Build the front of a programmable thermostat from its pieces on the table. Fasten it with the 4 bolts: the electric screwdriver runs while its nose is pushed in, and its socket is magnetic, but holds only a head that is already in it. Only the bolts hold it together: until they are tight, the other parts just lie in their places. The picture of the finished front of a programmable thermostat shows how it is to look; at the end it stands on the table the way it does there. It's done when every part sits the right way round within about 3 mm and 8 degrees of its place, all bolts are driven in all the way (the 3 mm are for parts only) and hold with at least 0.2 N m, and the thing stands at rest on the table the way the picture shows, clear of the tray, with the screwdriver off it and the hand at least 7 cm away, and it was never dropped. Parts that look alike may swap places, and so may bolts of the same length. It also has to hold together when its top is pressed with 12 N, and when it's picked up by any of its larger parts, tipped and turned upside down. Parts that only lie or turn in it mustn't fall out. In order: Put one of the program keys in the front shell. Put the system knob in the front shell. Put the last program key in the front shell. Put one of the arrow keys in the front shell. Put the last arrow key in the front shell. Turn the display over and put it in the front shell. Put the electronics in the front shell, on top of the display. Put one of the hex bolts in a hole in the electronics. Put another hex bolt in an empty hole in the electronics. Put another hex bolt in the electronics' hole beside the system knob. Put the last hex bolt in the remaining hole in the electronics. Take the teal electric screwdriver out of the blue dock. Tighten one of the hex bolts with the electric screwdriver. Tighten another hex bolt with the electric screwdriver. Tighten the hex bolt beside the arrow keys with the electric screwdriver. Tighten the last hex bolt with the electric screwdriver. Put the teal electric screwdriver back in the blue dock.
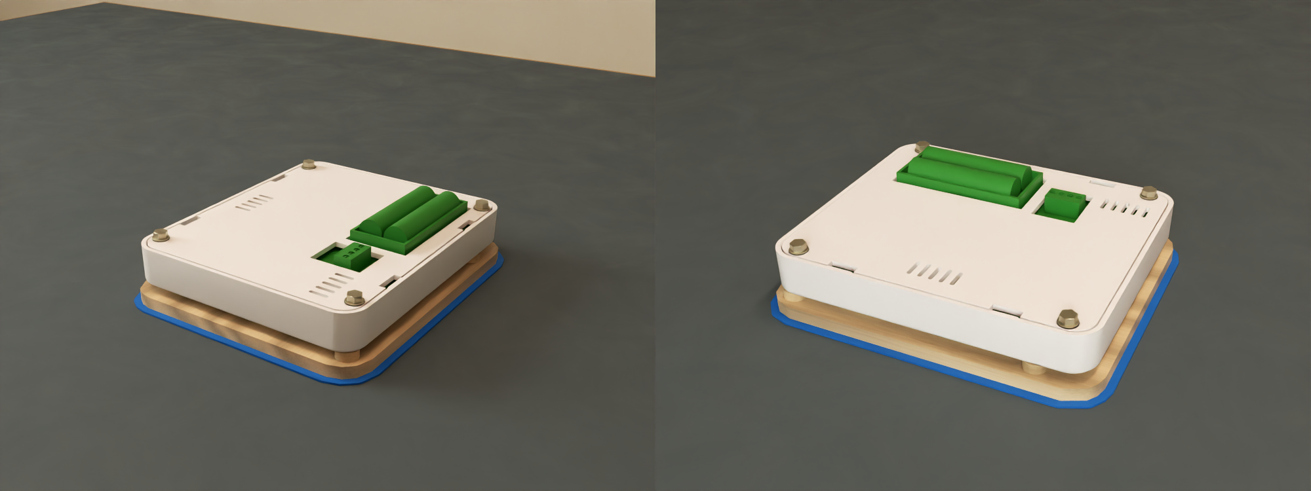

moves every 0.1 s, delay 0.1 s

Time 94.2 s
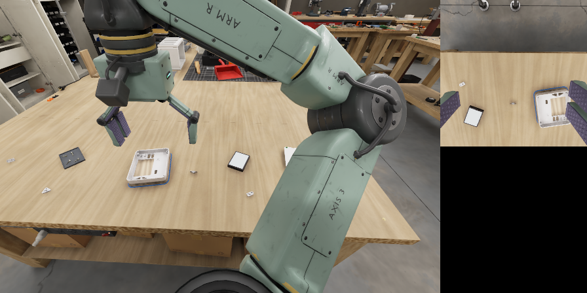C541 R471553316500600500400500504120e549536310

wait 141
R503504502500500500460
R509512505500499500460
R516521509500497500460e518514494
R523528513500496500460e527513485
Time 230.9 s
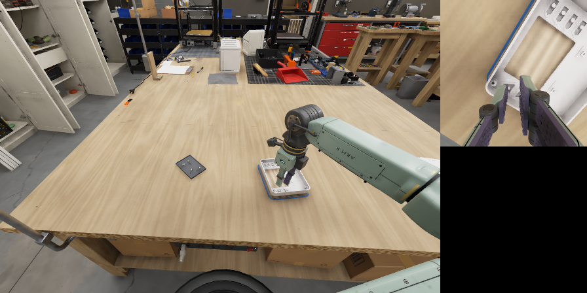C541 R553622349500600500575500566019e588562265

R513485520500472501540
R511491517500477500540
R507494511500484500540
R503497505500493500540
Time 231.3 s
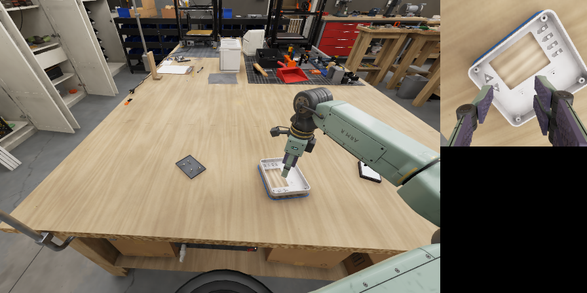C542 R558616356499600500547500588056e586561270

R501499502500498500540
R500500500501500499537
hold
R500500500500500500500
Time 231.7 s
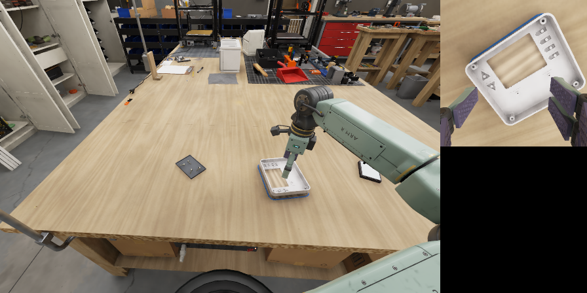C542 R559615357499600501544500590091e586561271

hold
hold
hold
B500499500
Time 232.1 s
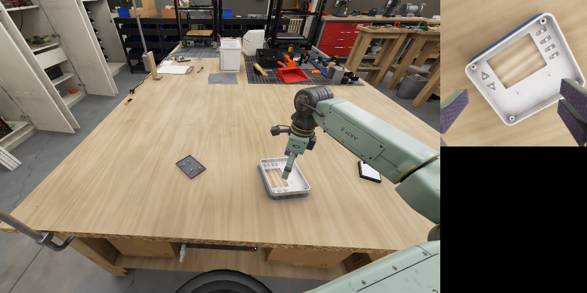C542 R559615357499600500543500590106e586561271

B501496500
B502492500
B502487500
B503483500
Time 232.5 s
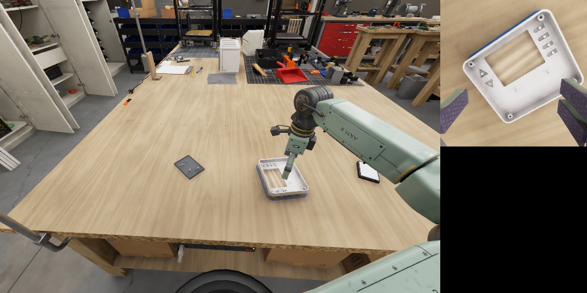C542 R559615357499600500543500590106e586561271

B504479500
B504475500
B505471500
B506468500
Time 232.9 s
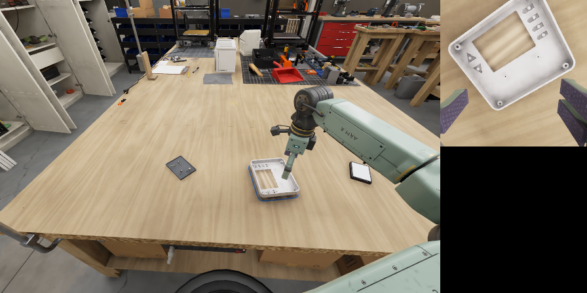C542 R559615357499600500543500590106e585561271

B506466500
B506463500
B507459500
B508458500
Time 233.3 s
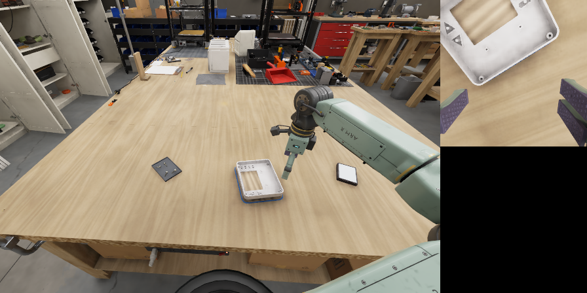C541 R559615357499600500543500590106e584561271

B508457500
B508456500
B508454500
B508455500
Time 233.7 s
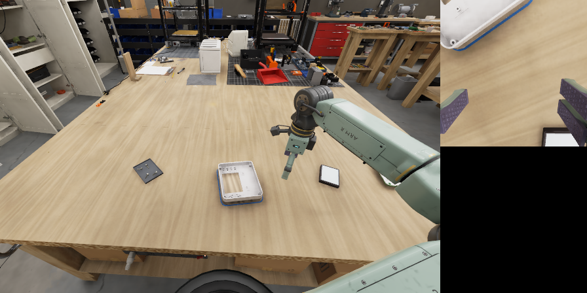C541 R559615357499600500543500590106e584561271

B508456500
B507457500
B507458500
B507459500
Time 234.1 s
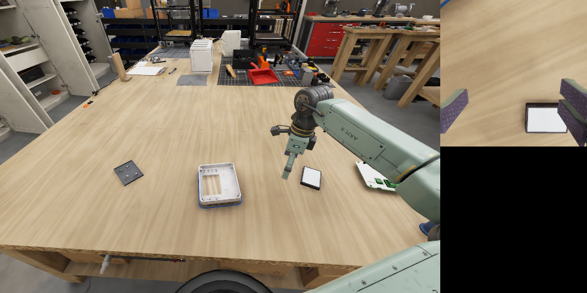C542 R559615357499600500544500590106e584561271

B507461500
B507463500
B506466500
B505470500
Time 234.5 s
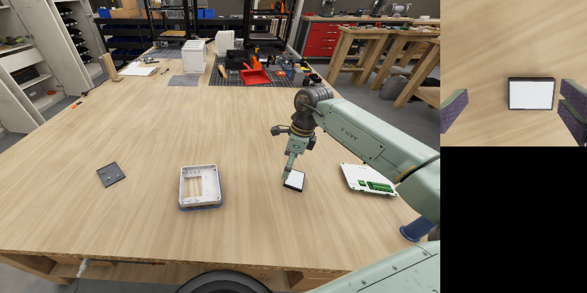C541 R559615357499600500544500590106e584561271

B505472500
B504476500
B503480500
B503485500
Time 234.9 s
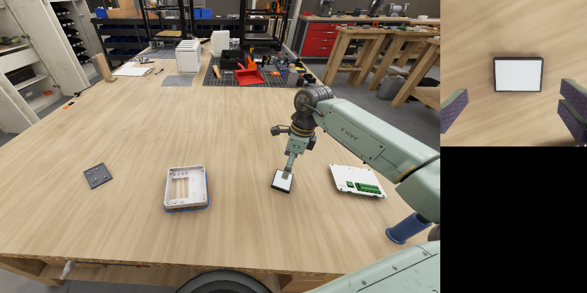C542 R559615357499600500544500590106e585561271

B502489500
B501493500
hold
hold
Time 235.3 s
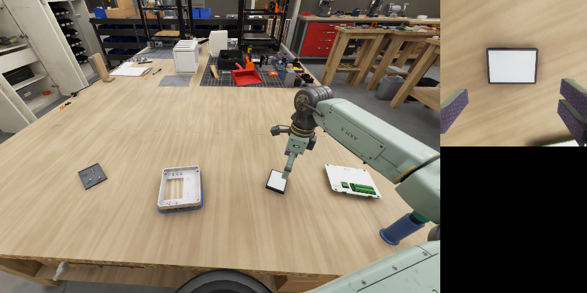C542 R559615357499600500544500590106e586561271

hold
hold
hold
hold
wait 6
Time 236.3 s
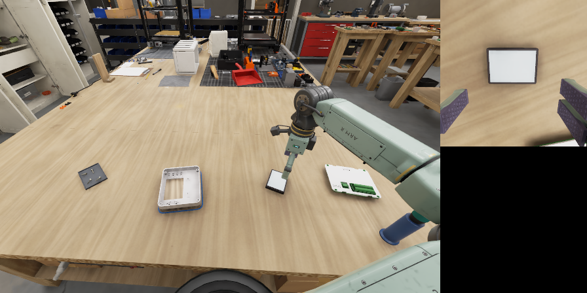C541 R559615357499600500544500590106e586561271

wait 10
R498507501
R495517501
R493528502
R492535503
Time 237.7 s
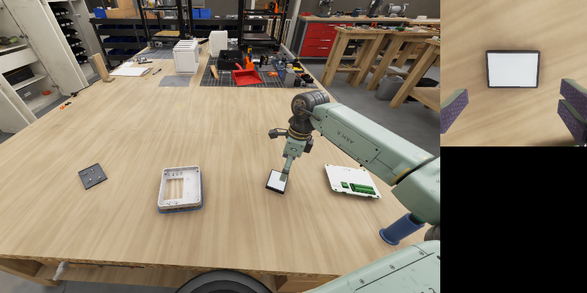C541 R557620357499600500543500590106e586563271

R494533502
R497527501
R499520501
R500517501
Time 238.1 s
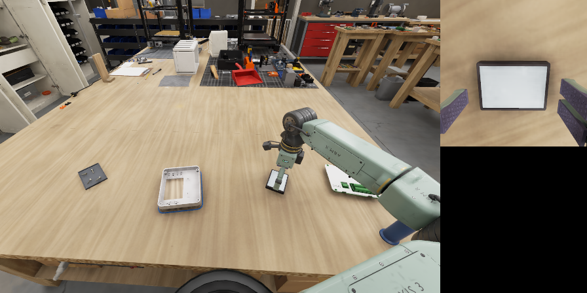C542 R555633358499600500543500590106e587569273

R500512500
hold
hold
R501500500500500500460
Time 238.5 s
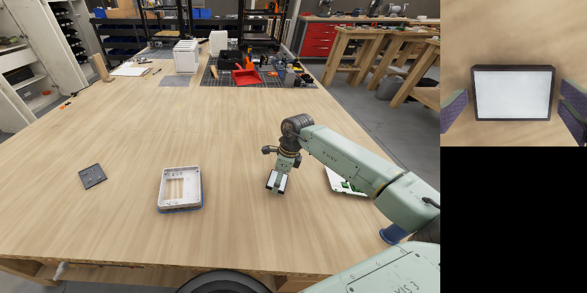C541 R555637358499600500543500590106e587571273

R501500500500500500460
R500500500500500500460
R499500500500500500460
R500500500500500500490
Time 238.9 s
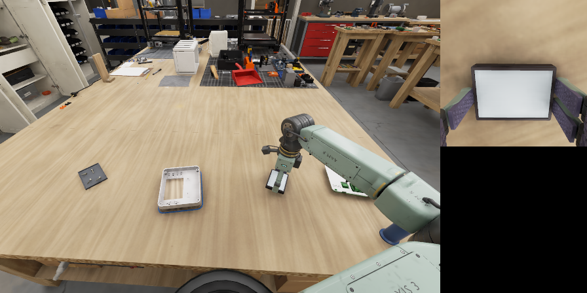C541 R555637358499600500543500590093e587571273

R500500500500500500490
R500500500500500500490
hold
hold
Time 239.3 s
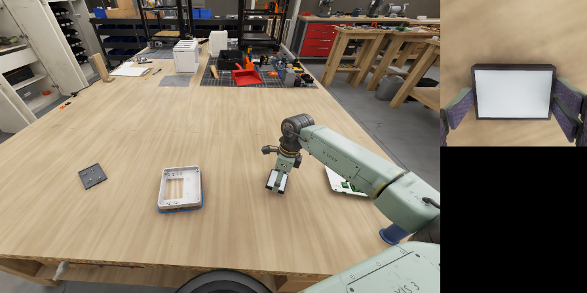C541 R555637358499600500543500590093e587571273

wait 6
R500499500
R500491500
R500479500
R500467501500505500500
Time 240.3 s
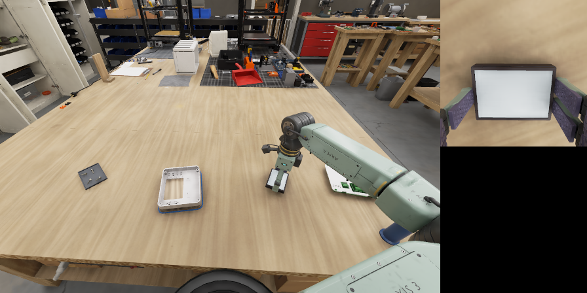C542 R555634358499600500543500590093e587571273

R501461502500511500500
R500468503500521500500
R500483504500531500500
R499492505500537500500
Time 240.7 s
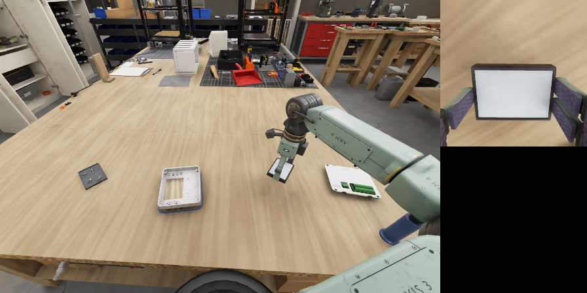C541 R555620359499600501563500578093e586563273

R499495504500537500500
R499494504500537500500
R499495504500537500500
R499495505500536500500
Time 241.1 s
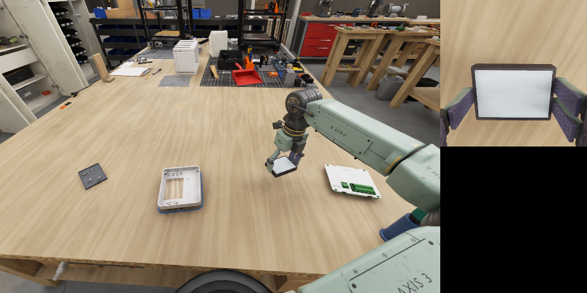C541 R555618361500600500594500533093e584558275

R499495505500536500500
R499496504500529500500
R499498502501521500500
R500499501501512500500
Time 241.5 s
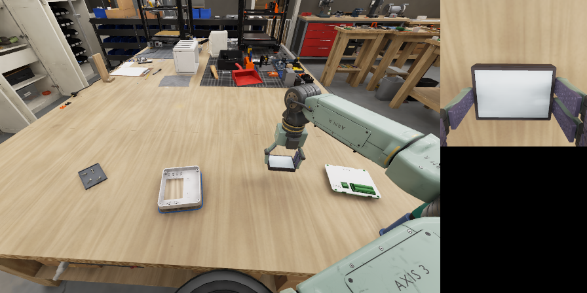C541 R555616363500600500599500487093e582554277

R500499501500505500500
hold
R500500500
hold
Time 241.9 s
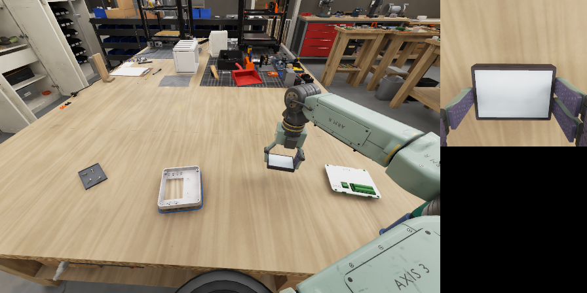C542 R555616363500600500598500479093e582554277

hold
B500498500
B500495500
B500490500
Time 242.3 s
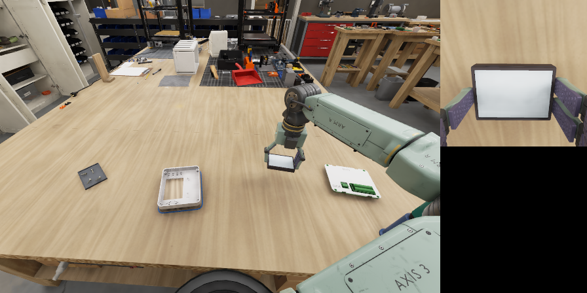C542 R555616363500600500598500480093e582554277

B500485500
B500480500
B500475500
B499472500
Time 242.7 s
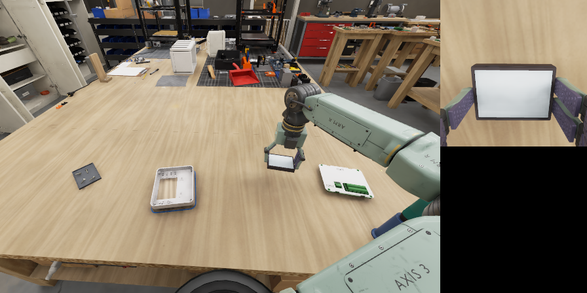C542 R555616363500600500598500480093e581554277

B499469500
B500465500
B500463500
B500460500
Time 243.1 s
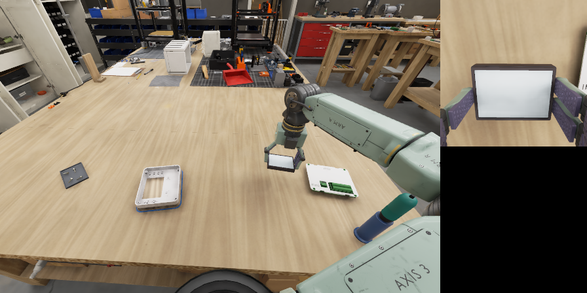C541 R555616363500600501598500480093e580554277

B499458500
B499456500
B500456500
B500456500
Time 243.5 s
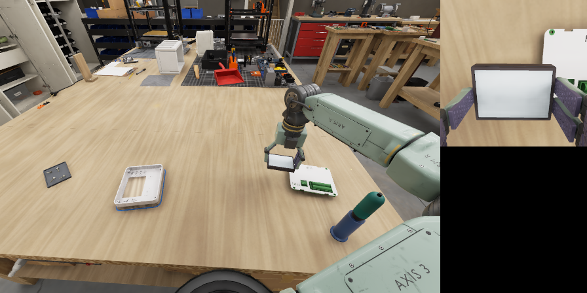C541 R555616363500600500598500480093e580554277

B500457500
B499457500
B499457500
B499460499
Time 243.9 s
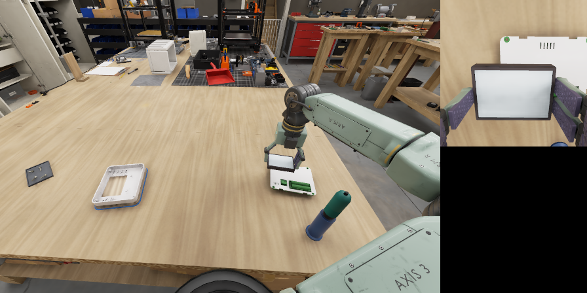C542 R555616363500600500598500480093e580554277

B500462499
B500465500
B500468500
B500471500
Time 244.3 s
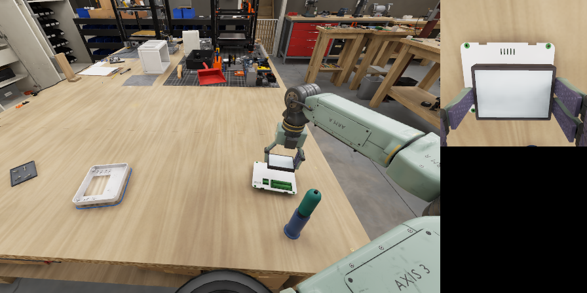C542 R555616363500600500598500480093e580554277

B500476500
B500480500
B500484500
B500488500
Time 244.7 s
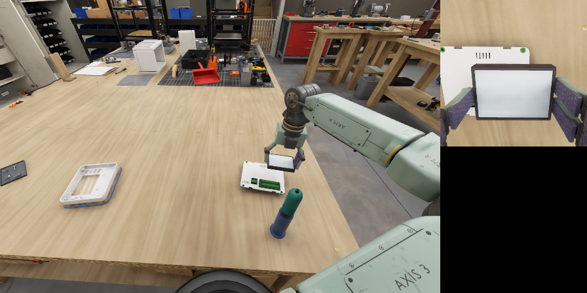C542 R555616363500600500598500480093e581554277

B499493500
hold
hold
hold
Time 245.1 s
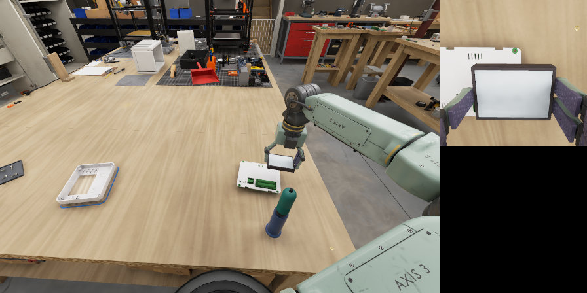C541 R555616363500600500598500480093e582554277

hold
hold
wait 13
R500502500
R499511501
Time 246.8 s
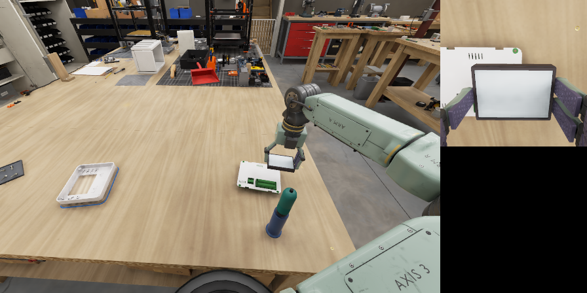C542 R555616363500600500598500480093e582554277

R498520503
R497527503
R498528502
R499523501
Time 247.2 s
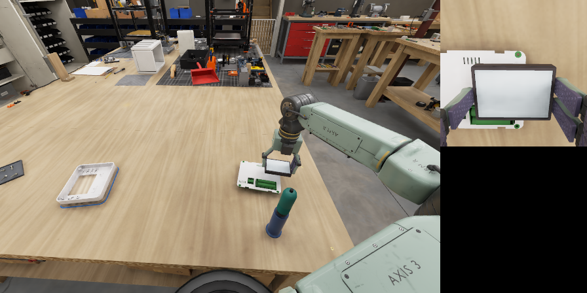C542 R554625364500600500598500480093e583557278

R500517500
R500509500
hold
hold
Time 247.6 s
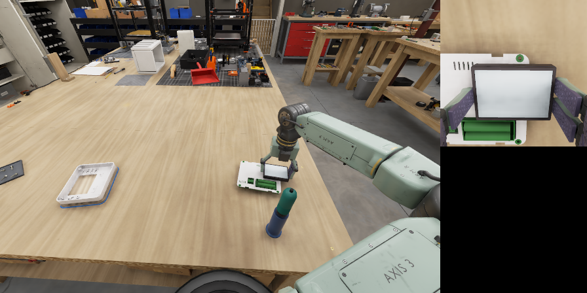C542 R554631364500600500598500480093e583560279

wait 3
R500501500
hold
R500501500
R500501500
R500502500
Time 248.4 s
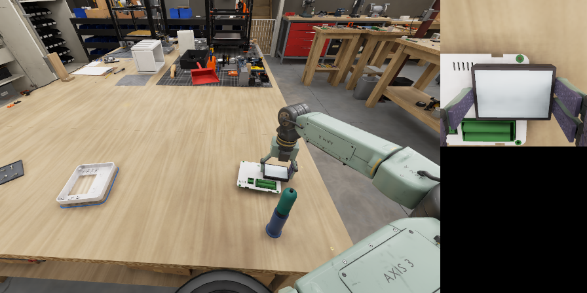C542 R554631364500600500598500480093e583561279

R500503500
hold
R500500500
hold
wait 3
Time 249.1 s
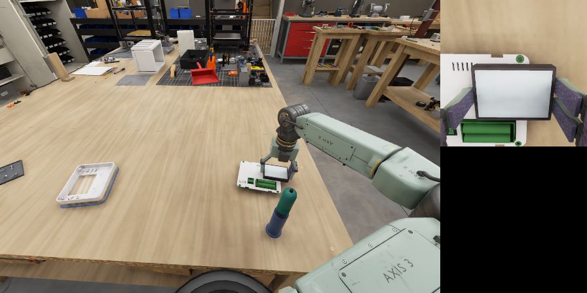C542 R554632364500600500598500480093e583561279

hold
hold
R500500500500500500514
R500500500500500500511
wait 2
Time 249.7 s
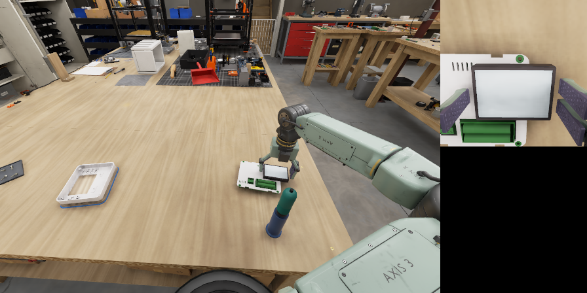C542 R554632364500600500598500480104e583561279

hold
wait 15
R499493501
R499482501500500500460
R500471498499497503460
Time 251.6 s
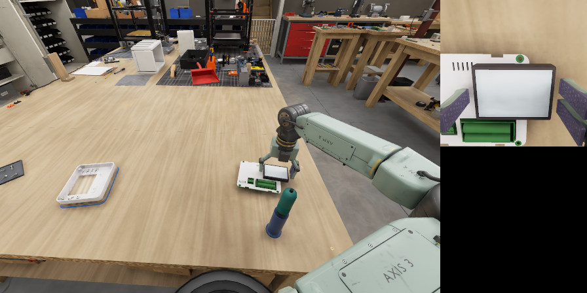C542 R554631364500600500598500480104e583560279

R503466494496493509460
R505472491494488516460
R505485488493483524461
R505494487494484531500
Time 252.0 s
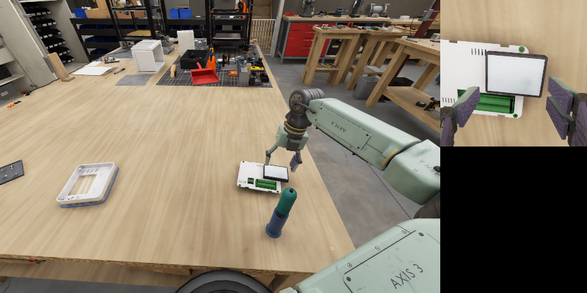C541 R554618362488599496599511489077e583559277

R506497488496488535500
R508496492499494537500
R511496496502501537500
R516496499503508537500
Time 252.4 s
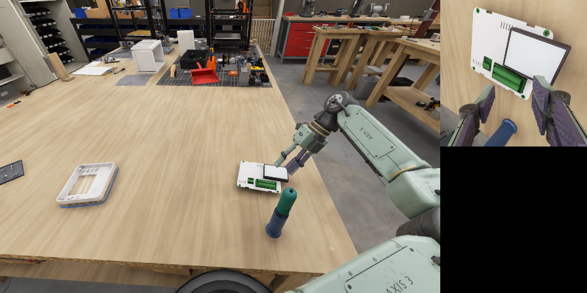C541 R557615358445582485583556505048e586574277

R523496501503512535500
R530496504504515533500
R534496506504518531500
R533497505503517527500
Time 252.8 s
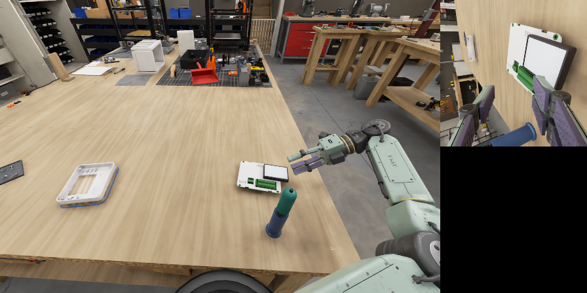C542 R567613358411545500545589499048e586591275

R528497502503513520500
R518498501502508512500
R508499501501504505500
hold
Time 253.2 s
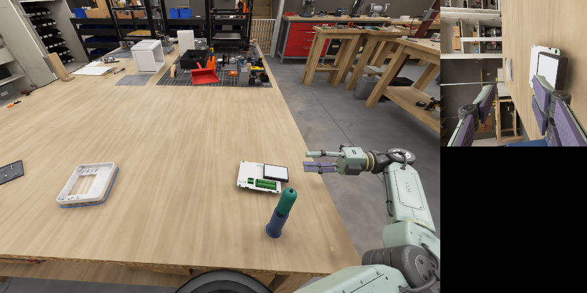C542 R578612359403516520515599497048e585601274

R500501500
hold
hold
hold
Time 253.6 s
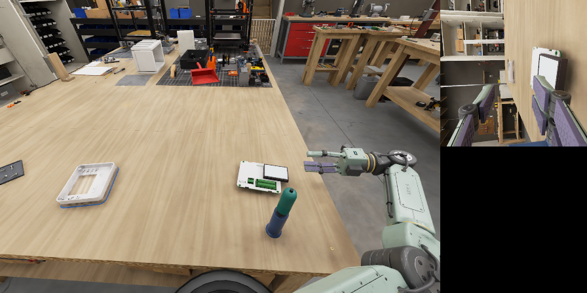C542 R579612360403515521515599497048e585601273

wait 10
R498503501
R494511502
R489520503
R485528504
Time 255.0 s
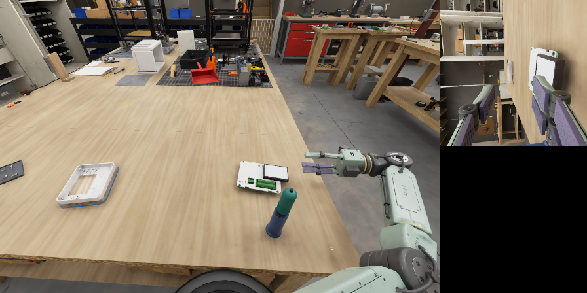C541 R577615360403515521515599497048e585602273

R485531504
R488527502
R491521501
R493516500
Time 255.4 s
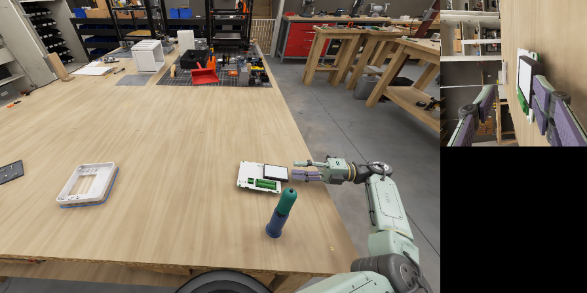C542 R571627361403515521514599497048e583609272

R493511500499499499500
R492506501
R491501502500500500500
R491499501
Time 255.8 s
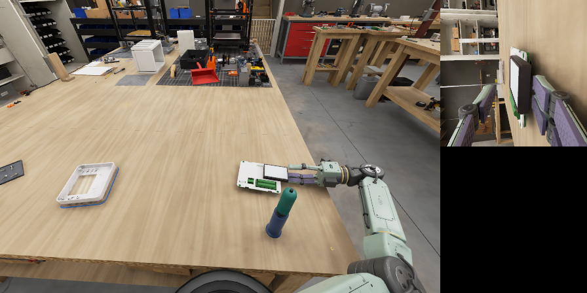C542 R568631362403516520515599497048e582612272

R492499501
hold
R499500500
R500500500500500500460
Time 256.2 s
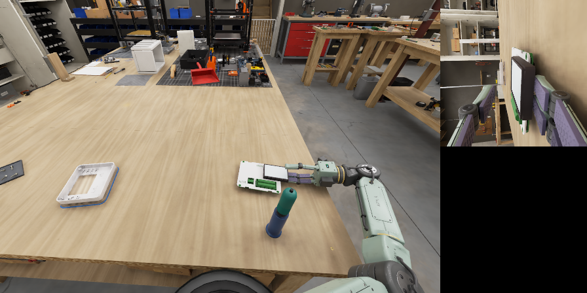C542 R565630362403515520515599497048e582613270

R500500500500500500460
R500500500500500500460
R500500500500500500463
hold
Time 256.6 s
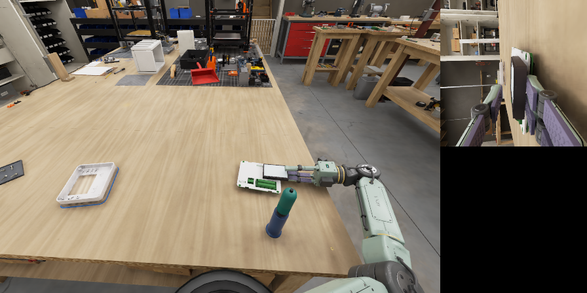C542 R565630362403515520515599497028e582613270

hold
hold
hold
hold
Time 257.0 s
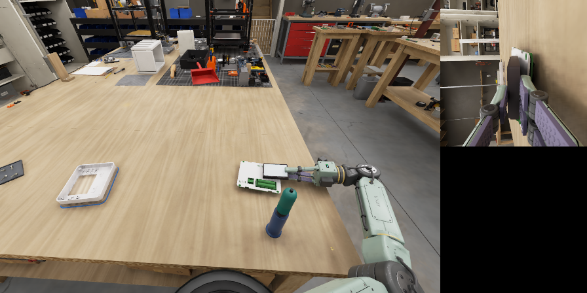C542 R565630362403515520515599497013e582613270

hold
hold
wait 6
R500499500
R500493500500500501500
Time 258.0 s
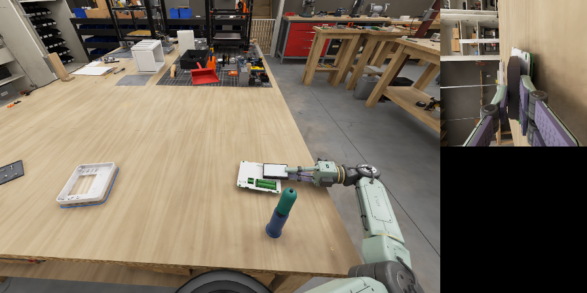C542 R565630362403515520515599497013e582613270

R501485500500500502500
R501481500494501504500
R501482500487502505500
R500484500477503506500
